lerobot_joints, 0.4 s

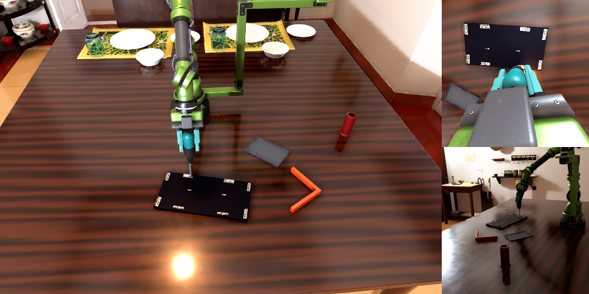R joints -3 3 -3 122 -10 39 -10, 391 1 163, 35 0 -93, 0 -100 0, 40. Camera 1111 41 865, -71 6 -70, 9 100 0
{"j1.pos": -3.3, "j2.pos": 3.1, "j3.pos": -3.3, "j4.pos": 122.2, "j5.pos": -9.8, "j6.pos": 39.4, "j7.pos": -10.2, "grip.pos": 42}

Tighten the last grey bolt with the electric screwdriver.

{"j1.pos": -3.3, "j2.pos": 4.0, "j3.pos": -3.3, "j4.pos": 123.0, "j5.pos": -9.4, "j6.pos": 37.6, "j7.pos": -9.6, "grip.pos": 32}
